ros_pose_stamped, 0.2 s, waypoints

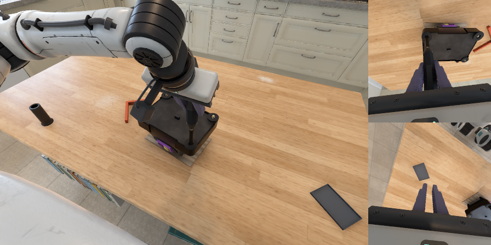R 405 -288 288, 24 9 -97, -35 94 0, 16. L 455 151 270, 50 -2 -86, 3 100 0, 28. Base. Head 25 47. Camera 142 33 575, 62 29 -73, 42 -91 0
right_pose: {position: {x: 0.4054, y: -0.2881, z: 0.2884}, orientation: {x: -0.174, y: 0.976, z: 0.022, w: 0.126}}
right_gripper: {position: 0.0156}
left_pose: {position: {x: 0.4551, y: 0.1506, z: 0.2703}, orientation: {x: 0.014, y: 0.965, z: -0.006, w: 0.260}}
left_gripper: {position: 0.0283}
base: {forward: 0.0000, left: 0.0000, turn_left: 0.000}
head: {pan: 0.435, tilt: 0.821}

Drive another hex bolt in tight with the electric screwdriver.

right_pose: {position: {x: 0.4057, y: -0.2878, z: 0.2886}, orientation: {x: -0.174, y: 0.976, z: 0.022, w: 0.126}}
left_pose: {position: {x: 0.4552, y: 0.1516, z: 0.2656}, orientation: {x: 0.014, y: 0.965, z: -0.003, w: 0.261}}
left_gripper: {position: 0.0183}
